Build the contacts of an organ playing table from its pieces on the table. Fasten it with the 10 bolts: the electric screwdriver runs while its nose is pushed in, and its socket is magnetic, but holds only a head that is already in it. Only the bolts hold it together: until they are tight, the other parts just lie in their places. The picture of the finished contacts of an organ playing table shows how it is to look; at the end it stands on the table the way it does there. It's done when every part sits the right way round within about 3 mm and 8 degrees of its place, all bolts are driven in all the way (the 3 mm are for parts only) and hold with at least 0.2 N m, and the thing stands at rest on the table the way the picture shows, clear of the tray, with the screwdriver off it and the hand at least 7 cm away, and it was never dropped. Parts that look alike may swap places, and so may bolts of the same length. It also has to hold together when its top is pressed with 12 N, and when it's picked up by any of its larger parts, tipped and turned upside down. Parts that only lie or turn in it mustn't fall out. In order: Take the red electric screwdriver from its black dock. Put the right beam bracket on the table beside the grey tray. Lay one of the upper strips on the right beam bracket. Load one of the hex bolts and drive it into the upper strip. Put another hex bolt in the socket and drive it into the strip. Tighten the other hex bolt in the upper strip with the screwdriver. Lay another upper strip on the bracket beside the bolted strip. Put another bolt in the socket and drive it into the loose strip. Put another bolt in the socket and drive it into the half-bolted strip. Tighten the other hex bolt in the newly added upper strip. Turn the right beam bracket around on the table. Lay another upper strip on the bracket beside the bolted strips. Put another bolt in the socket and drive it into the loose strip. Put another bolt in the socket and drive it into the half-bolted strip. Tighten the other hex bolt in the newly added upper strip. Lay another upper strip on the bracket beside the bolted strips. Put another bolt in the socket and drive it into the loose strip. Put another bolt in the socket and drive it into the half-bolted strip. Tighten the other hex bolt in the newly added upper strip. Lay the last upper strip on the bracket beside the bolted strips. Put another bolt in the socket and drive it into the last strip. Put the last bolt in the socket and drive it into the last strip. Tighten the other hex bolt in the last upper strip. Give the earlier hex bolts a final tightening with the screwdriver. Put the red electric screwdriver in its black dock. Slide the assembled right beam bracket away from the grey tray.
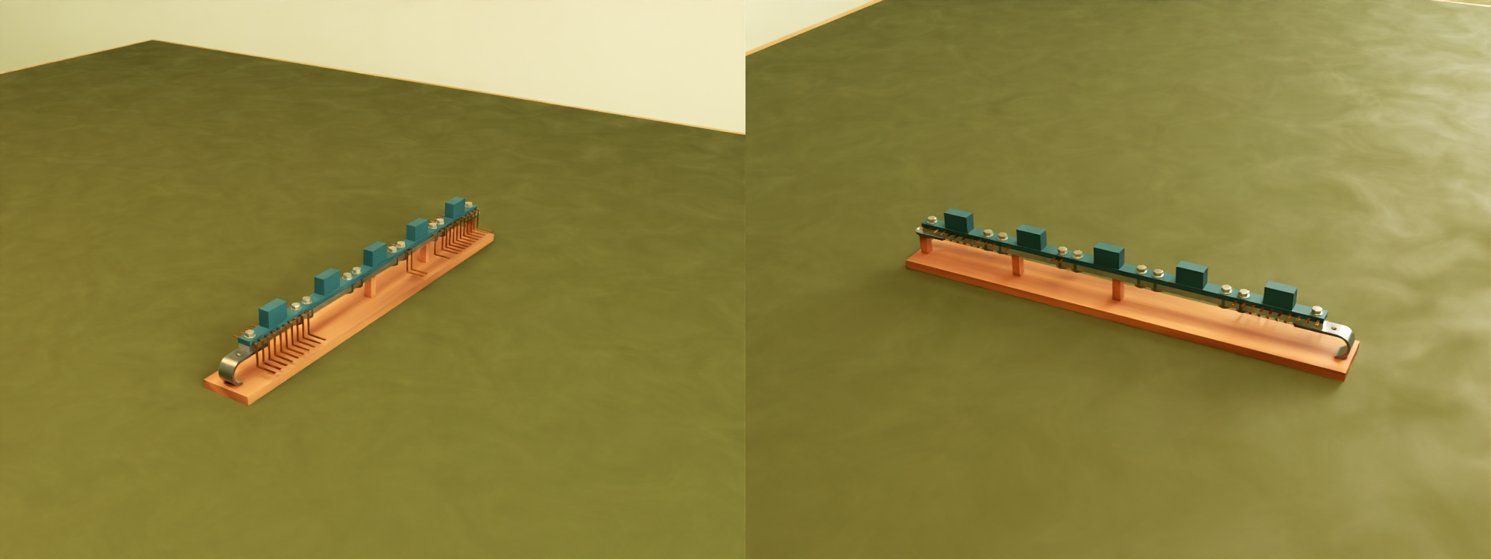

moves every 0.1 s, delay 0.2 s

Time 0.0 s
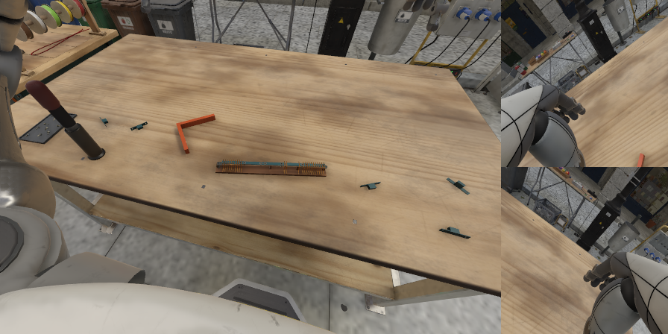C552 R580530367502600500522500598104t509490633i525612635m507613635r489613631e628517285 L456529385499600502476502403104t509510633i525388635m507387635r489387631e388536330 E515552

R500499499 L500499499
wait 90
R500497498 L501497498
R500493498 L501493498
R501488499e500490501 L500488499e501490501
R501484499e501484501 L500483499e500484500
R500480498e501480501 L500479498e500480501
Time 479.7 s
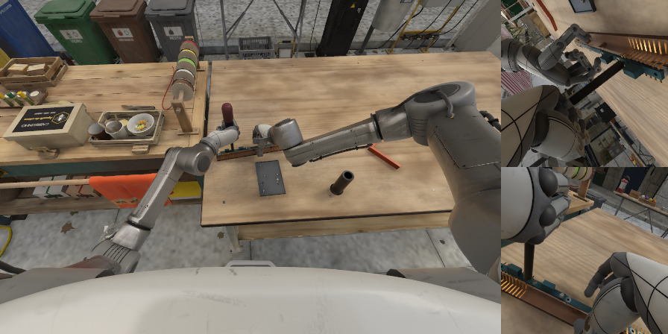C557 R506664381476597496477499597021t515525622i517576624m506547580r489544572e597572332 L478638394487507599401491487000t523432613i522455568m506457569r489459563e415637269 E500558

hold
Li500501499
hold
hold
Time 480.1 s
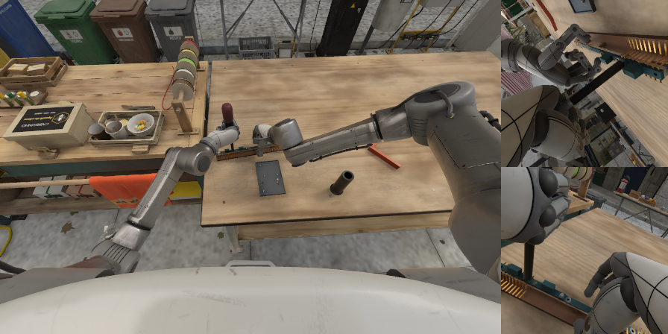C557 R506664381476597496477499597021t515525622i517576624m506547580r489544572e597572332 L478638394487507599401491487000t523432613i522455568m506457569r489459563e415637269 E500558

L500500499
L500499499
L500498499
Lm500497499
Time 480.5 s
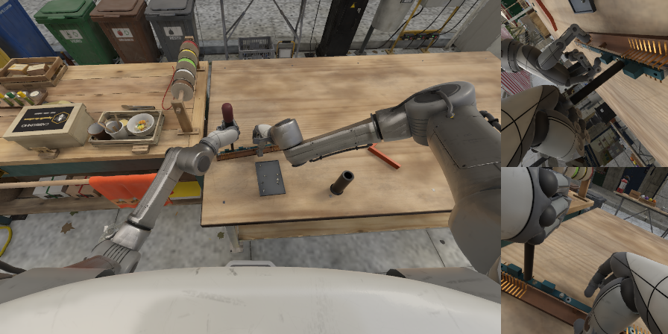C557 R506664381476597496477499597021t515525622i517576624m506547580r489544572e597572332 L478638394486507599401491487000t523432613i522455568m506457569r489459563e415637269 E500558

Li501500500
hold
hold
hold
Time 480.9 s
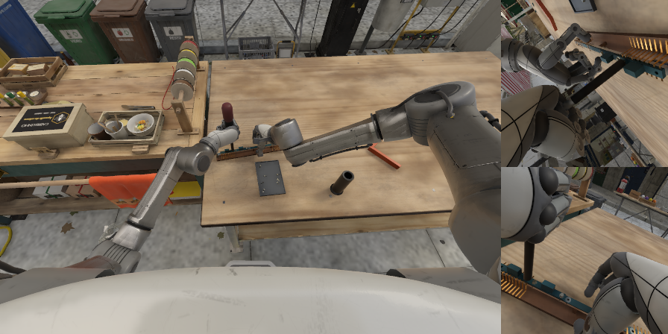C557 R506663381476597496477499597021t515525622i517576624m506547580r489544572e597572332 L478638393486507599401491487000t523432613i523455569m506456569r489459563e415637269 E500558

Lm499497498
Li499500499r501499498
hold
hold
Lm500497498
Li500501499r500499499
Lr499499499
hold
Lm501497498
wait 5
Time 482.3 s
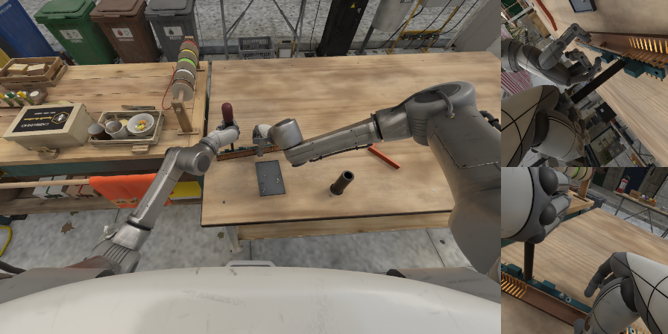C557 R506664381476597496477499597021t515525622i517576624m506547580r489544572e597572332 L478638394486507599401491487000t523432613i522455568m505457569r489459563e415637269 E500558

hold
hold
hold
hold
Li499500499
hold
Lm499497498
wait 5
Lm501497498
hold
hold
hold
Li501500500
hold
hold
hold
hold
Lr501498499
Li499500499
hold
Lm499497498
Lr499498498
L499499498501499499500
L496500498501499496500
L493500497502500493500
L490501497503500490500r500499499
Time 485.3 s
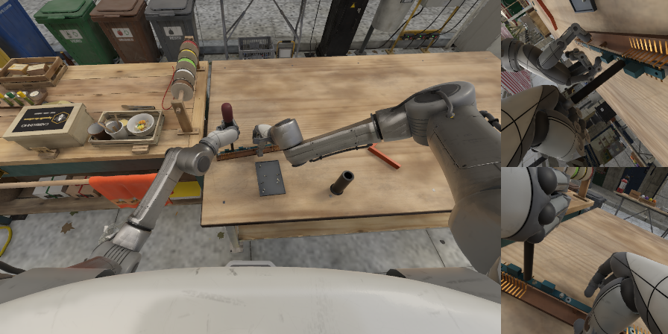C557 R506664381476597496477499597021t515525622i517576624m506547580r489544572e597572332 L478638393486507599401492486000t523432613i522455568m505457569r489459563e416637268 E500558

L488501497503500488500m501497498
L488502497503500487500i500501499
L488503497504500486500
L488503497504500487500
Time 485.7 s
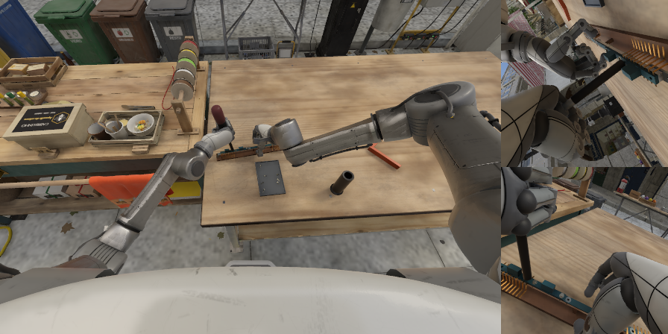C557 R506664381476597496477499597021t515525622i517576624m506547580r489544572e598572332 L474638392487506599401508486000t523432613i522455568m506457569r489459563e407635268 E500558

L488504497503500488500
L490504497503500489500e486490508
L493503497503500491500
L495502498502500494500
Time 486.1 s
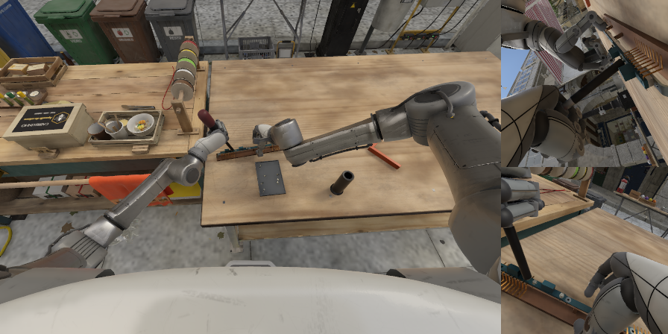C557 R506664381476597496477499597021t515525622i517576624m506547580r489544572e598572332 L469640392487505599405528487000t523432613i522455568m506457569r489460563e397629272 E500558

L498500498501500497500
L499497499
L500495499500500500500
L499493499
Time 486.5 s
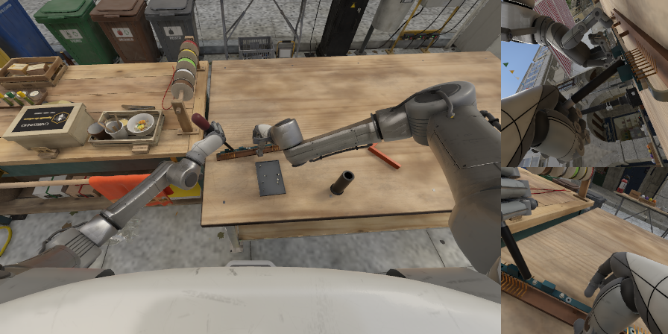C557 R506663381476597496477499597021t515525622i517576624m506547580r489544572e598572332 L467641391488503599408536488000t523432613i522455568m506457569r489460563e394626273 E500558

L499493499m499497497
L499494499
hold
L500497499m500497498
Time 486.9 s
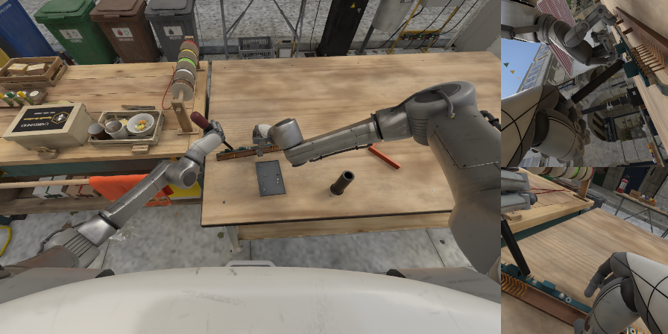C557 R506663381476597496477499597021t515525622i517576624m506547580r489544572e598572332 L467639391488503599408536488000t523432613i522455568m506457569r489460563e393626272 E500558

hold
Lr499498499
hold
Li500500499
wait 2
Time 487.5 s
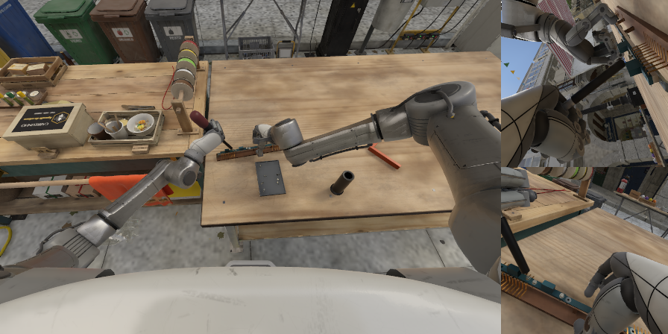C557 R506663381476597496477499597021t515525622i517576624m506547580r489544572e598572332 L467638391488503599408536488000t523432613i522455568m506457569r489459563e393626272 E500558

hold
Lr500498498
hold
hold
hold
hold
Lr500498499
hold
hold
Lm501497498
Li499500500
hold
hold
hold
hold
Li500500499
Lm499497498
hold
hold
hold
hold
Li500500499
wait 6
Lm501497499
hold
hold
Lm500497498
hold
hold
hold
hold
R500496499 L500494498
R500491499 L500488496
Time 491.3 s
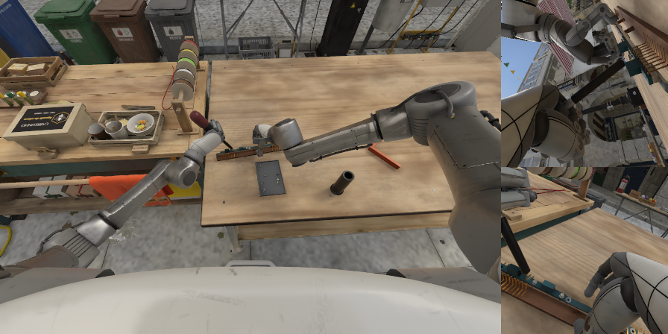C557 R506663381476597496477499597021t515525622i517576624m506547580r489544572e598572332 L467638391488503599408536488000t523432613i522455568m506456569r489459563e393626272 E500558

R502484493500498499500 L499481492498500500500i501501499
R504479485501496497500 L498476487496501499500m499497498
R506479472502493494500 L496479485490502495500
R509483461502490492500t500502500i500498500e509477501 L494487485483503492500
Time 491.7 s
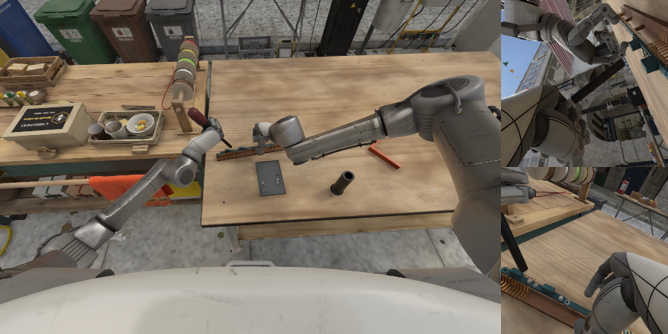C557 R507659379477597495475499597021t515525622i517576624m506547580r489544572e599569332 L466633389488505599408536487000t523432613i523455568m506456569r489459563e393627269 E500558

R511492452502488491500t501506500i500495500 L493497487478505490500e511510481
R512500448503487491500t502509500i501491500 L493507489475505489500i499500499e513510487
R512508450503487491500t502511500i501489500 L495515491473505489500
R511512455503489492500t500503499i500497499r500500499e502506497 L497519491471505489500
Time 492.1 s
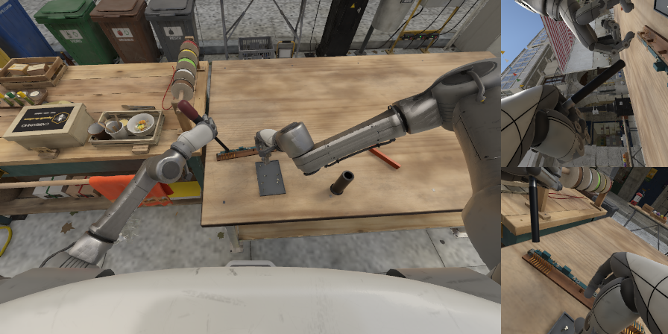C557 R511654362489599497461498592016t516528623i517574624m506547580r489544572e604561332 L464631383496532595412544482000t523432613i523455568m505456569r489459563e395631261 E500558

R508513466502491494500t501506498i501494497m500500498r500500497 L498523490471505489500r500499498
R505511477501494496500t500507498i501493497m500500496 L499525489471505490500
R502507488500497497500r500500497 L501525489472505492500m501497498
Rt500504499m500500497r500500497 L501523490475505493500
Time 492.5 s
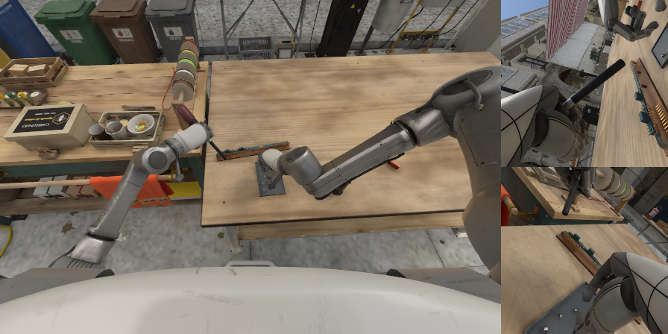C559 R514661340500600501447499585005t517536621i519566622m506547579r489544570e604566324 L462644371511567573418548469000t523432613i522455568m505456569r489459563e397635253 E500558

Rt500503500i501497500m500500497r500500497 L501519492480504495500
Rt499496502i499503503m500499504r500500504 L501513494487503497500
Rm500499504 L501506496493501499500
Lm500497497
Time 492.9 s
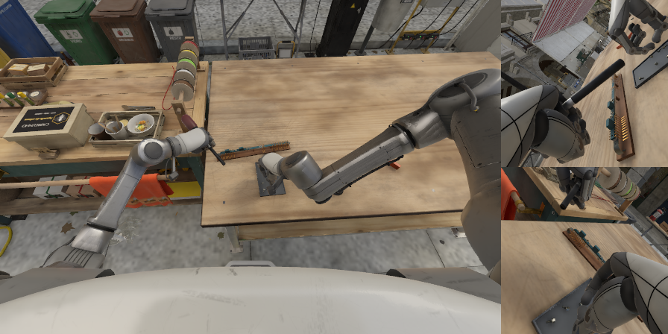C559 R515662338501600501446500584000t518542621i520560622m507547574r489544566e604567324 L463654366523586546420543459000t523432613i522455568m506457569r489460563e396633258 E500558

Ri500501500m500501502
Rm500501502 Lr500498499
hold
Lm499497498
hold
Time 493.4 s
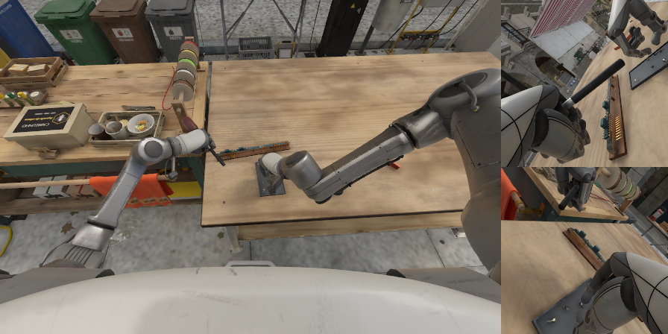C559 R515662338501600501446500584002t517537622i519564624m507546579r489544572e604567324 L463656365524587543420542458000t523432613i522455568m506457569r489460563e396632260 E500558

hold
L501498499501500501500
Li499501500
hold
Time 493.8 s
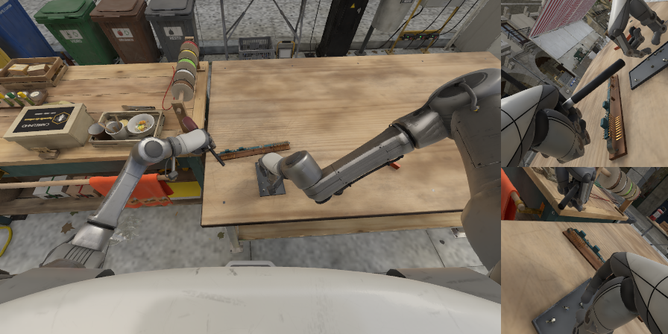C559 R515662338501600501446500584002t517537623i519564624m507547580r489544572e604567324 L463656365523587543420542458000t523432613i522455568m505457569r490459563e396632260 E500558

hold
hold
hold
Li500500499m501497498
Lr499498498
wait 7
Li500500499
Lm499497498r500499498
hold
hold
hold
hold
hold
Lr501498498
hold
Lm501497497
hold
hold
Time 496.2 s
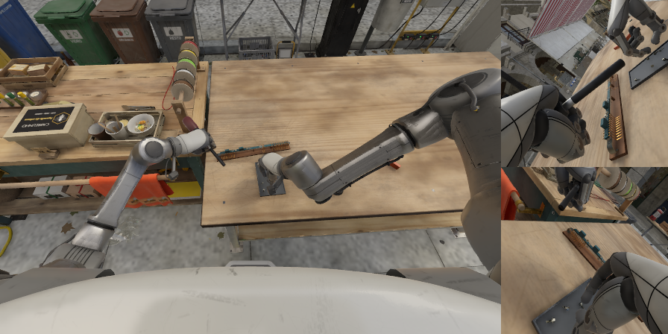C559 R515662338501600501446500584002t517537623i519564624m507547580r489544572e604567324 L464656365523587543420542458000t523432613i522455568m505457569r490459563e396632260 E500558

Lr499498498
Lm500497498
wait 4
R500501499 Lm499497498
R499503498 Lr500498499
R496506498
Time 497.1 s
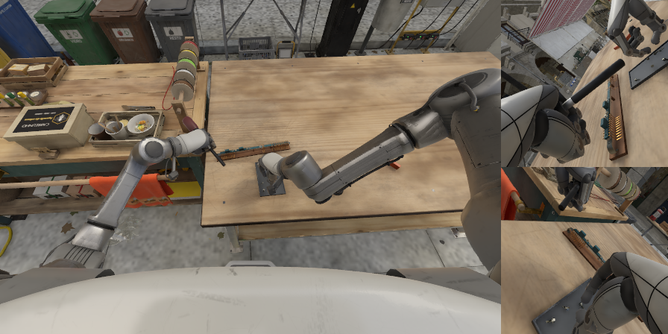C559 R515662338501600501446500584002t517537622i519564624m507547580r489544572e604567324 L464656365523587543420542458000t523432613i522455568m506457569r489459563e396632260 E500558

R494510498500500501500
R494512498
R494511498 L500498499
R496509498e493508502
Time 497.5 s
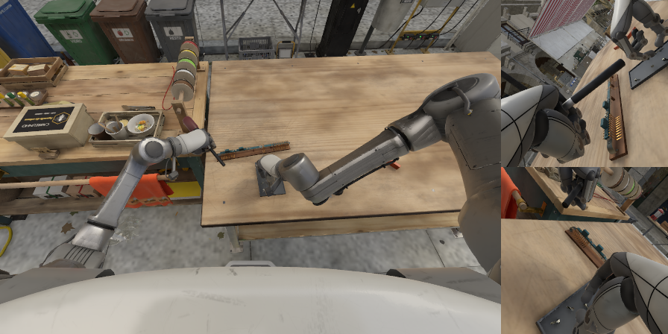C559 R513665338501600501446500584002t517537623i519564624m507547580r489544572e603570324 L464656365523587543420542458000t523432613i522455568m505457569r489459563e396632260 E500558

R498507499
R499505499 Lm501497498
R500504498 Lr499499498
R500503498
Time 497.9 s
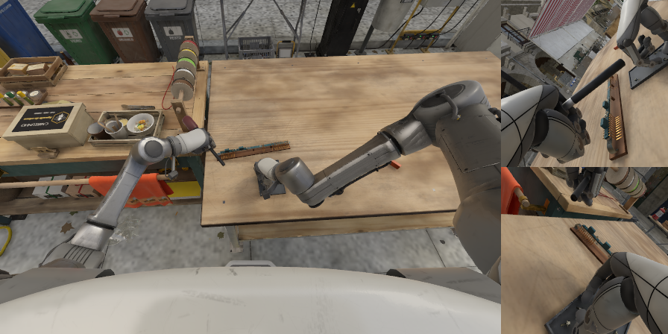C557 R512667344501600501446500584002t517537623i519564624m507547580r489544572e602571330 L465653371523587543420542458000t523432613i522455568m505457569r489459563e397630266 E500558

R501502499
hold
hold
hold
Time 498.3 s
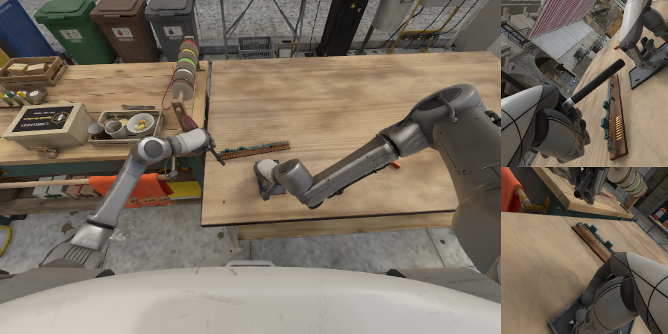C557 R512668343501600501446499584002t517537623i519564623m507547580r489544572e602573330 L465653371523587543420542458000t523432613i522455568m506457569r489460563e397630266 E500558

Ri499501501
Li500501500m499497498
Lr500498499
Rt501503500i500498501
Rt501505500i501496501
Rt501505500 Lr501498498
Rt501505500i501495500
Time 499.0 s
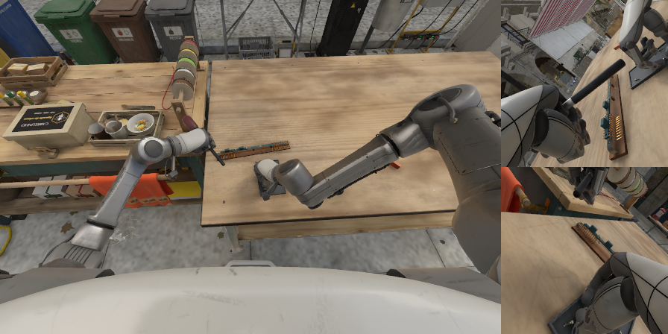C557 R512668344500600501446499584000t518539623i519563624m507547580r489544572e602573330 L465653371523587543420542458000t523432613i522455569m505457569r489459564e397630266 E500558

Rt501505500i500495500
Rt500502499i499498499 Li500500499m501497497
Rt500505498i500496498m500500498r500500498
Rt501506498i501495498m500500496r500500497
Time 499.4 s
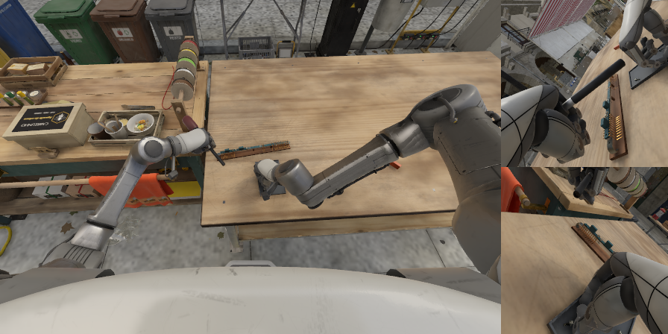C557 R512668343500600501446499584000t519545623i520557624m507547580r489544572e602573330 L465653371523587543420542458000t523432613i522455569m505457569r490459563e397630266 E500558

Rt501506498r500500497 Lr499498498
R500498499t501506498i501494498m500500497r500500497
R500497499m500500497r500500497
R500496499t501507497m500500497r500500497
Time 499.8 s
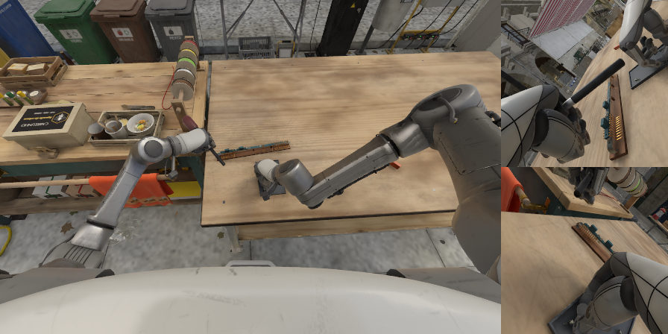C557 R512668343501600501446499584000t519545623i520557623m507547576r489544569e602573330 L465653371523587543420542458000t523432613i522455568m506457569r490459563e397630266 E500558

R501494499t501507497m500500497r500500497
R501493499t501507497m500500497r500501497 Lm499497498
R500493499t501507497m500500497r500501497
R500494499t501507497m500500497r500501497
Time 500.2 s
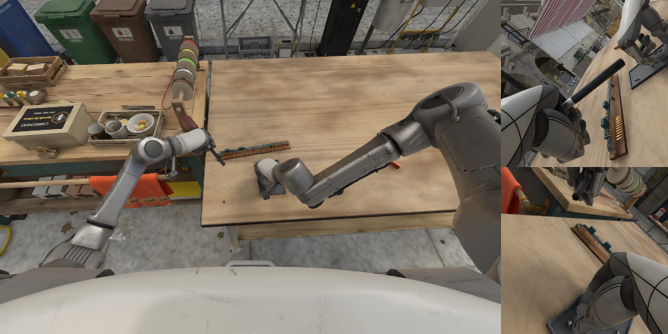C557 R513667343501600501446499584000t519545623i520556624m507547573r489544565e602572330 L465653371523587543420542458000t523432613i522455568m506457569r489459563e397630266 E500558

R500496500t501507497m500501497r500501497
Rt501507497
Rt501507497m500501498r500501499
Rt501507497m500501499r500501499
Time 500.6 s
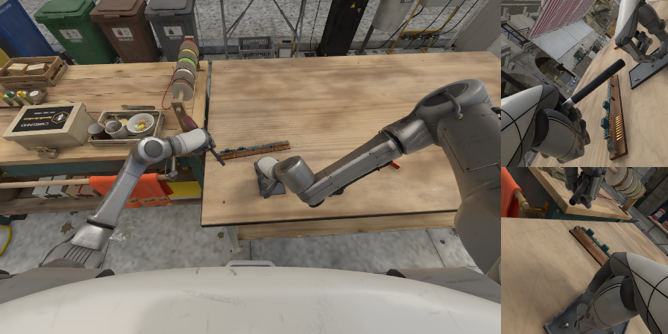C557 R512665344501600501446499584000t519545623i520556624m507548569r489545561e602570330 L465653371523587543420542458000t523432613i522455568m505457569r489459563e397630266 E500558

Rt501507497 Li499500500
Rt501507497
Rt501507497
Rt501507497 Lm501496498
Rt501507497
Rt501507497
Rt501507497
Rt500507497 Li500500499r500498499
Rt500507497
R501498499t500507497
R501496498500497500500t500507497e500492502 L504499499
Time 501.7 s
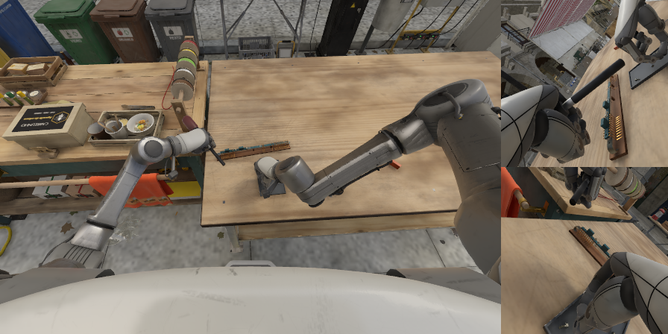C557 R512665343501600501446499584000t519545623i520556624m507549568r489546560e602570330 L465653371523587543420542458000t523432613i522455569m506456569r489459563e397630266 E500558

R501492498500492500500t500507497 L510500501i500500499m499497497
R503489498500484500500t500507497 L520502503
R505486498500476500500t500507497 L529505504r499499498
R506486497500470500500t500507497e510468501 L534505504501500500500
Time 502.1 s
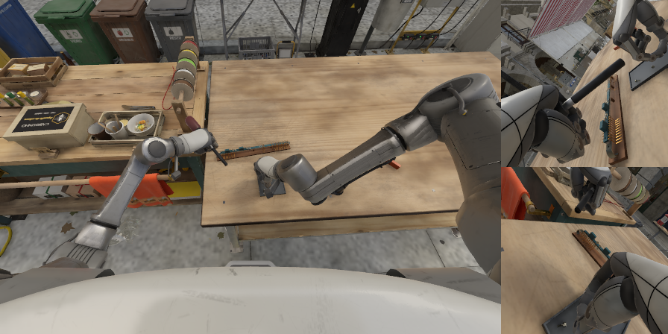C557 R513663343501600501439500579000t519545623i520556624m507549568r489546560e603568331 L468654372523587543420542458000t523432613i522455568m506456569r489459564e398631267 E500558

R507489497500466501500t500507497 L537506503
R507491497499465501500t500507497 L537507502501499500500
R507492497499465500500t500507497 L537506500
R506492497499465500500t500507497 L534505497r500499498
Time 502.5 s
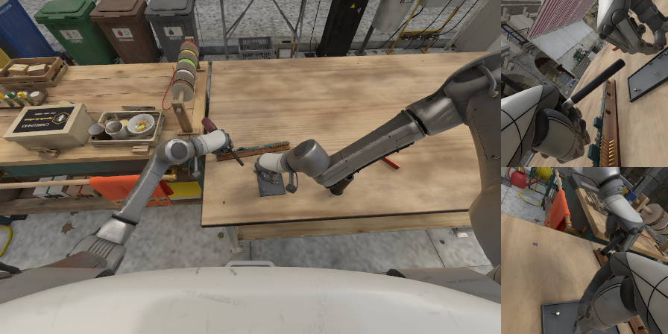C559 R513661336500600502410499544000t519545623i520556624m507549568r489546560e606558324 L481660368523587544420543458000t523432613i522455568m505457569r489459563e406636264 E500558

R505493497499465500500t500507497 L531505494
R505494498499466500500t500507497 L523504493m501497498
R505494499499466500500t500507497 L514502492
R504495499499466500500t500507497e479494510 L507500493r501498499
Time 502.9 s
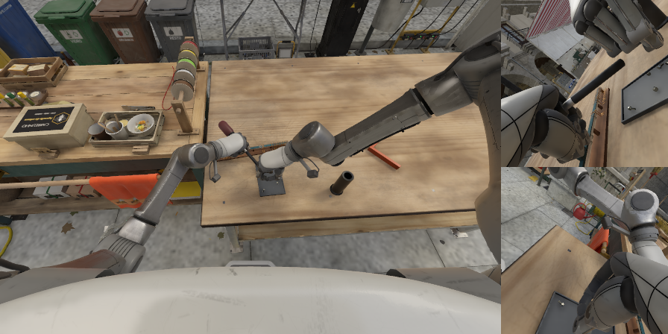C557 R517656341499600502400499493000t519545623i520556624m507549568r489546560e605547333 L497661373523587544420543458000t523432613i522455568m505457569r489460563e417637272 E500558

R502495501499466499500t500507497 L503500495i500501499e499502501
R499497503499472499500t500507497
R496498505499480499500t500506497
R495496506500488500500t500506497
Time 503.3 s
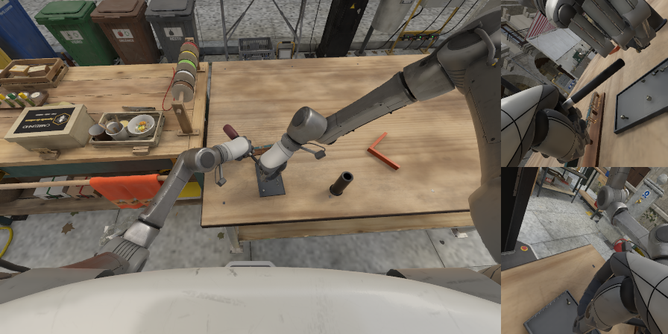C559 R517657335498600501416499446000t519545623i520556624m507549568r489546560e595546330 L499665365523587544420543458000t523432613i522455568m506457569r490459563e418640265 E500558

R496498503500494500500t500506497 L500498498m499497498
R498498501t500507497 Lr499498498
R499499500500500499500t500507497
Rt500507497
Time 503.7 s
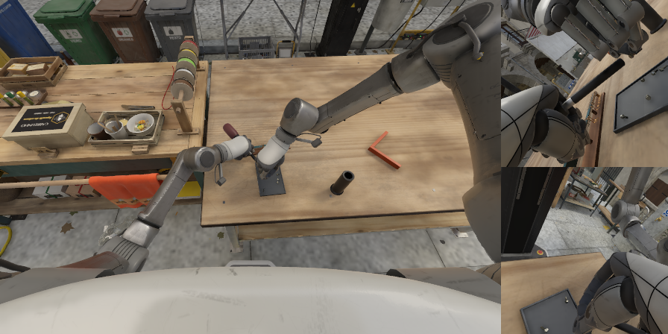C557 R517653343498600500425499434000t519545623i520556623m507549568r489546560e591542339 L500661371523587544420543458000t523432613i522455568m506457569r490459563e420637271 E500558

Rt500506497
Rt500506497
Rt500506497
Rt500507497
Rt500507497
Rt500507497
Rt500506497 Lm501497498
Rt500506497 Lr500499498
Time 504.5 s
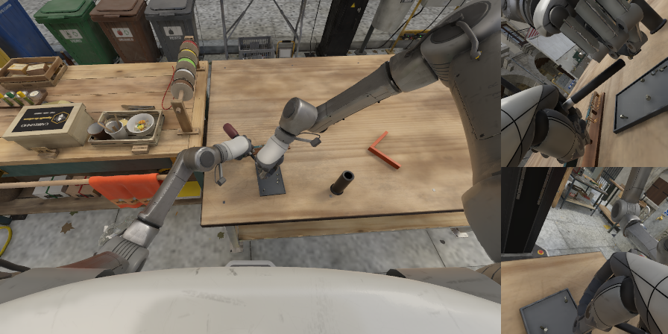C557 R517653344499600500425499434000t519545623i520556623m507549568r489546560e590542339 L500661371523587544420543458000t523432613i522455568m506457569r489459563e419638271 E500558

Rt500507497
Rt500507497
Rt500507497
Rt500506497 Li499500500
Rt500506497
Rt500507497 Lm499497498
Rt500507497
Rt500507497 Li500500499
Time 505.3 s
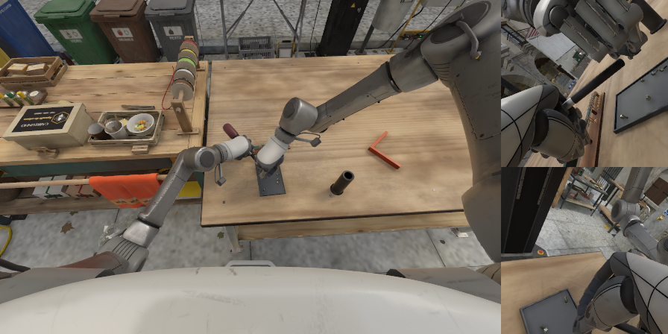C557 R517653344499600500425499434000t519545623i520556623m507549568r489546560e590542339 L500661371523587544420543458000t523432613i522455569m506457569r489460563e419638271 E500558

Rt500506497 Lr499498499
Rt500506497
Rt500507497
Rt500507497
Rt500507497 Lr500498498
R500498500500503501500t500506497
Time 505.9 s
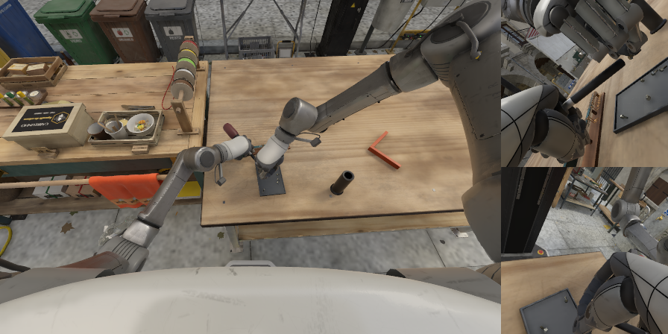C557 R517653344499600500425499434000t519545623i520556623m507549568r489546560e590542339 L500661371523587544420543458000t523432613i522455568m505457569r489459564e419638271 E500558

R500498501500509503500t500506497
R499498502500513504500t500507497 Lm501497498
R498497502498514503500t500507497 Lr500498498
R497497502497511501500t500507497
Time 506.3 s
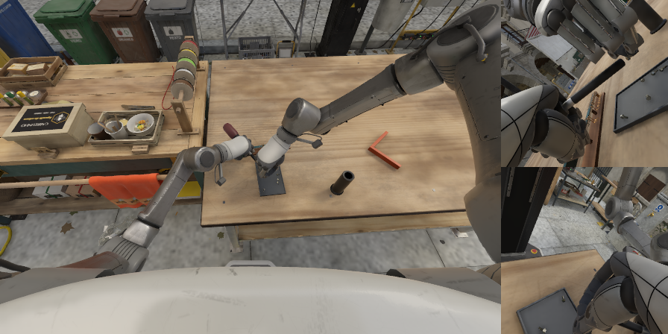C557 R517653344496600500419497441000t519545623i520556623m507549568r489546560e593543338 L500661371523587544420543458000t523432613i522455568m505457569r489459563e420637271 E500558

R497498501t500506497 Li501500499
R497499501500502500500t500506497 Lr500498498
Rt500507497
R499499500t500507497
